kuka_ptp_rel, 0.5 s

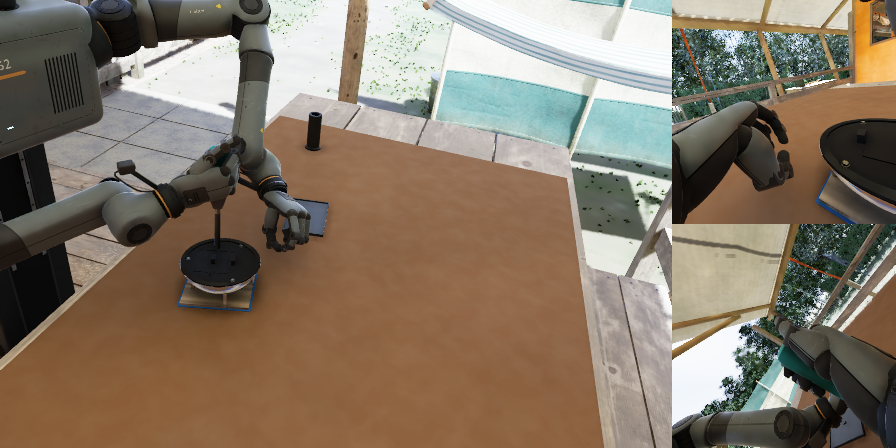R joints 22 34 -52 119 51 7 82, 468 121 1023, -23 93 29, 97 20 13, 0, tips 71 93 78, 24 39 90, 6 28 76, -12 28 72. L joints 79 73 -110 116 141 30 -17, 584 145 816, 32 -56 -76, -90 8 -44, 1, tips 17 -34 107, 25 -59 109, 6 -44 75, -13 -40 67. Torso joints 588. Base. Camera 1050 -610 1478, -36 76 -55, 87 48 10

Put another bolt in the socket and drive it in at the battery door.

R: PTP_REL {A1 0.39, A2 0.44, A3 -1.10, A4 -0.83, A5 0.02, A6 1.46, A7 0.04}
L: PTP_REL {A1 -0.02, A2 -0.09, A3 0.02, A4 -0.15, A5 0.00, A6 -0.08, A7 0.06}
L: GRIP(1.2)
